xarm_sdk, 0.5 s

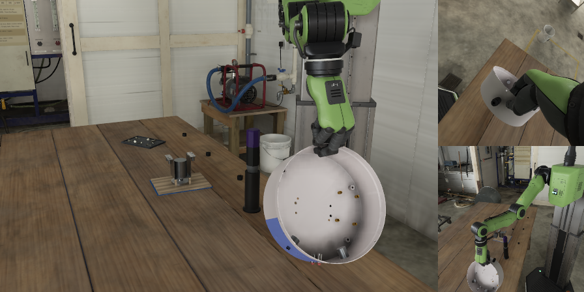R 625 -103 261, -45 -25 -86, 73 45 -51, 0, tips 17 46 122, 22 55 125, 6 53 124, -10 43 56. Base. Camera 1412 -174 508, -94 -15 -31, -15 99 -1
arm.set_servo_cartesian([624.9, -102.7, 261.5, -149.1, -1.2, 120.8])
arm.set_gripper_position(0)
arm.move_thumb(16.5, 45.8, 121.6)
arm.move_index(21.9, 55.2, 124.7)
arm.move_middle(5.6, 53.3, 123.8)
arm.move_ring(-9.9, 42.7, 55.9)
base.move(0.0, 0.0, 0.0)

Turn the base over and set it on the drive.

arm.set_servo_cartesian([624.6, -99.9, 264.5, -149.5, -1.0, 120.6])
arm.move_thumb(23.2, 64.2, 112.4)
arm.move_index(20.2, 41.2, 118.5)
arm.move_middle(4.8, 35.6, 110.7)
arm.move_ring(-9.9, 42.4, 56.1)
